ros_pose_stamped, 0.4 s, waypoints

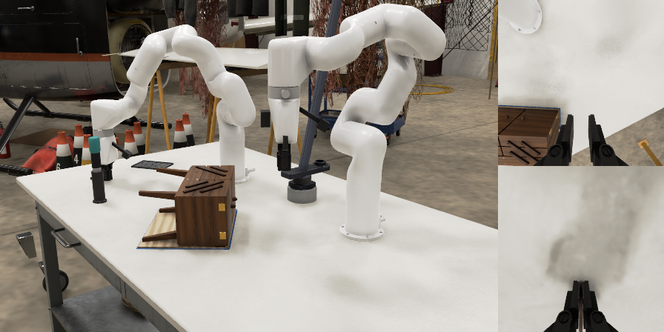R 444 -617 29, 0 0 -100, 80 60 0, 5. L 368 355 280, 0 0 -100, 58 82 0, 20. Camera 1191 1366 635, -56 -78 -27, -81 58 -2
right_pose: {position: {x: 0.4439, y: -0.6168, z: 0.0287}, orientation: {x: -0.450, y: -0.893, z: -0.001, w: 0.000}}
right_gripper: {position: 0.0050}
left_pose: {position: {x: 0.3677, y: 0.3548, z: 0.2797}, orientation: {x: 0.303, y: 0.953, z: -0.001, w: 0.001}}
left_gripper: {position: 0.0200}

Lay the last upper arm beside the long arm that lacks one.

right_pose: {position: {x: 0.4432, y: -0.6062, z: 0.0714}, orientation: {x: -0.444, y: -0.896, z: -0.005, w: 0.002}}
right_gripper: {position: 0.0005}
left_pose: {position: {x: 0.3745, y: 0.3023, z: 0.2817}, orientation: {x: 0.248, y: 0.966, z: -0.070, w: 0.021}}
left_gripper: {position: 0.0195}
